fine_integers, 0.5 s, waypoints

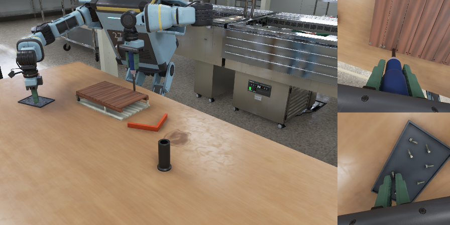R 631 -212 22, 0 0 -100, -75 -66 0, 9. L 420 210 185, 1 1 -100, -21 -98 -1, 34. Base. Camera 1590 935 619, -81 -38 -44, -42 91 0
63142,-21247,2192,28642,-12851,-63,887,42012,20986,18543,-31130,3378,-77,3401,0,0,0

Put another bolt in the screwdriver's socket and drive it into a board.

63151,-21246,2184,28640,-12850,-67,943,42034,20976,18482,-31133,3380,-31,2013,7,16,-1
